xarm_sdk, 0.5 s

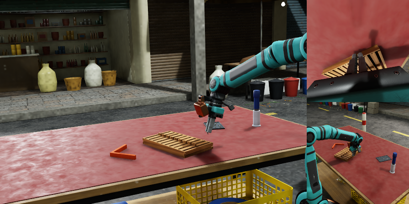R 608 79 70, 6 30 -95, -98 19 0, 6. Base. Camera -666 1140 532, 85 -50 -19, -52 -85 -5
arm.set_servo_cartesian([607.5, 79.2, 70.3, -179.9, 17.8, -100.7])
arm.set_gripper_position(48)
base.move(0.0, 0.0, 0.0)

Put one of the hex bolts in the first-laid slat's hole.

arm.set_servo_cartesian([566.9, 115.8, 55.1, -180.1, 33.2, -82.9])
arm.set_gripper_position(42)
base.move(0.0, -0.1, 0.0)
